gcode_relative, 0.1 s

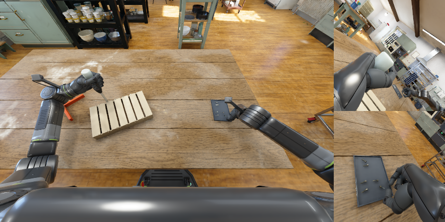R 405 -345 784, 11 13 -98, 74 -67 0, 2, tips 18 34 106, 18 60 108, 7 44 74, -10 40 66, -21 39 59. L 471 283 978, -26 -96 5, -96 25 -14, 0, tips 35 -63 103, 20 -36 70, 5 -35 71, -9 -30 66, -22 -29 65. Base. Head 0 53. Camera 102 0 1322, 53 0 -85, 0 -100 0

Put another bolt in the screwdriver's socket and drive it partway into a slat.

T1 G91 G1 X0.0 Y0.0 Z0.0 A0.0 B0.0 C0.0 S2.6
